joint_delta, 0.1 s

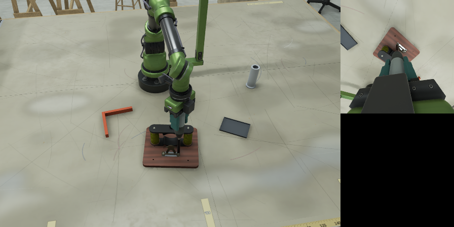R joints 0 24 6 86 -27 83 -58, 452 32 950, 0 0 -100, 64 -77 0, 35. Camera 1078 -95 1652, -69 11 -72, 15 99 0

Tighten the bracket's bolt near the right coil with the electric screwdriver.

R499499500501499502500490
